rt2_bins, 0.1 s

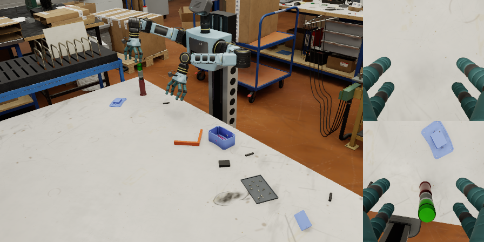R 535 -146 271, 23 4 -97, 18 -98 0, 81, tips 19 -49 132, 19 48 132, -19 49 132, -19 -49 132. L 505 241 140, 46 0 -89, -1 -100 0, 80, tips 19 48 131, 19 -48 131, -19 -48 131, -19 47 131. Base. Camera 1427 1586 929, -50 -70 -51, -79 61 -6

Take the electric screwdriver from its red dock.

0 117 124 121 126 141 128 93 128 128 128 128 129 128 128 128 128 128 128 128 128 128 128 128 128 128 72 128 128 128 128 128 128 128 128 128 128 128 128 128 128 128
